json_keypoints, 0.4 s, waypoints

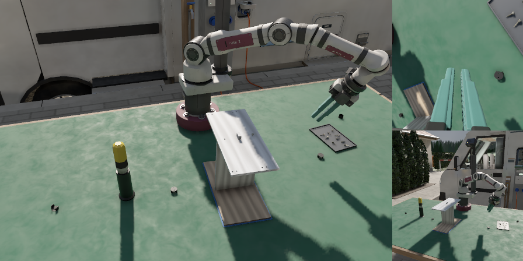R 290 330 139, -32 -37 -87, 54 69 -49, 9. Camera 1079 -308 745, -78 22 -58, 27 96 0
{"arm": {"points": [328.7, 374.0, 243.3, 282.2, 319.6, 145.9, 297.9, 339.5, 131.6]}}

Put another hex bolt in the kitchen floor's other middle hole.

{"arm": {"points": [301.4, 424.8, 217.2, 255.0, 397.8, 108.9, 281.6, 406.3, 99.4]}}
